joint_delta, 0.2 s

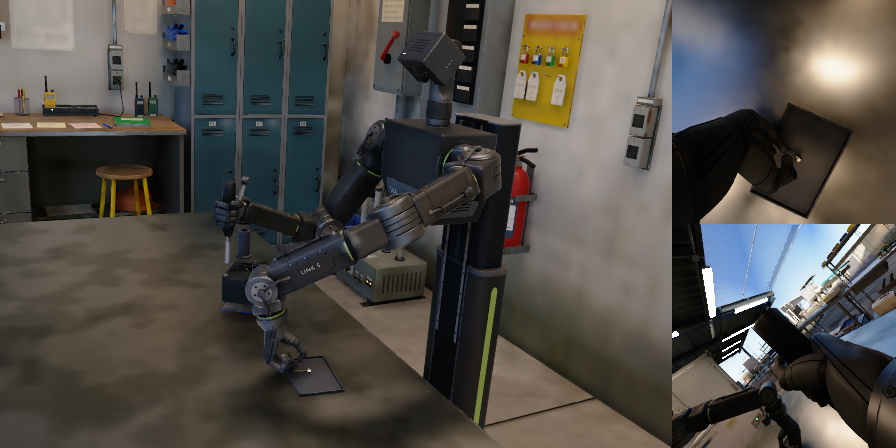R joints 23 14 -5 90 104 -61 15, 544 -73 272, -25 97 8, 96 24 16, 0, tips 30 54 86, 16 29 61, 5 27 61, -7 24 58, -18 23 57. L joints 79 26 -115 55 101 -76 -4, 509 249 21, -70 39 -60, -50 35 80, 0, tips 14 -29 91, 16 -45 90, 5 -36 62, -8 -34 55, -18 -33 50. Torso joints 715. Base. Camera 1021 1375 699, -43 -86 -28, -90 43 6

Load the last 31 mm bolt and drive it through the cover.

R503503498503496502508500t498509494i502509482m500509486r499511484l499511480 L503515495526523524383506t500500500i498485505m500500500r500500500l500500500 T497 B500500500
